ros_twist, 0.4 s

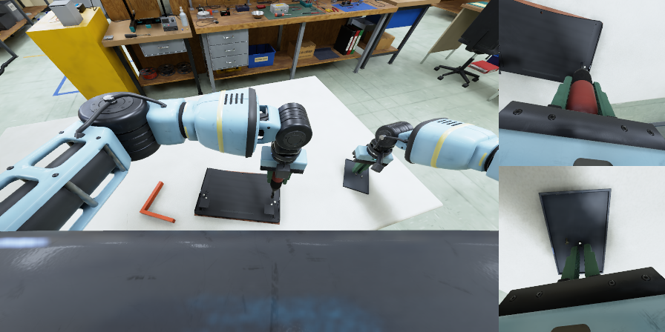R 522 -450 782, 0 0 -100, 20 98 0, 10. L 401 -85 923, -2 0 -100, -11 -99 0, 36. Base. Head 0 56. Camera 151 0 1365, 56 0 -83, 0 -100 0

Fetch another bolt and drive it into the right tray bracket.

right_twist: {linear: {x: 0.001, y: 0.000, z: -0.010}, angular: {x: 0.00, y: 0.00, z: 0.00}}
right_gripper: {position: 0.010}
left_twist: {linear: {x: -0.003, y: 0.000, z: -0.007}, angular: {x: 0.00, y: 0.00, z: 0.00}}
left_gripper: {position: 0.000}
cmd_vel: {linear: {x: 0.000, y: 0.000}, angular: {z: 0.000}}
head: {pan: 0.00, tilt: 0.00}
